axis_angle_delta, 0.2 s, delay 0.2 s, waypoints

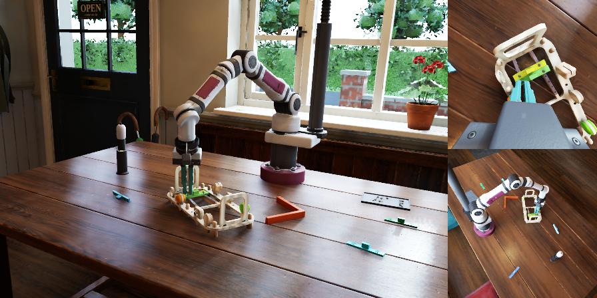R 437 -143 55, -20 -11 -97, -47 88 0, 6. Camera 1375 488 471, -85 -46 -24, -49 87 3

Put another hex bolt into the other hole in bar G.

position: 0.0 0.0 -0.6; rotation: -0.27 0.96 -0.02 0.4; gripper: 0.0
